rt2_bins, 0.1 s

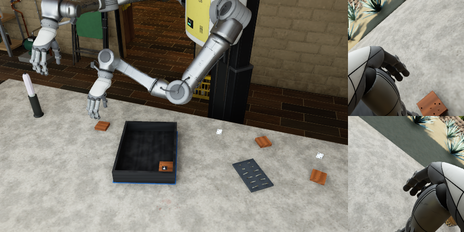R 809 26 321, 0 0 -100, 71 71 0, 79, tips 11 4 134, 25 98 136, 6 99 136, -11 99 131. L 668 97 107, -1 -1 -100, -74 -67 1, 70, tips 12 -8 134, 25 -94 135, 6 -94 135, -11 -95 131. Base. Camera 845 1207 863, -36 -72 -59, -90 44 0

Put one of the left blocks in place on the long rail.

0 128 128 128 128 128 128 61 128 128 128 128 128 128 128 128 128 128 128 128 129 123 117 127 128 136 80 128 128 128 128 128 128 128 128 128 128 128 128 128 128 128
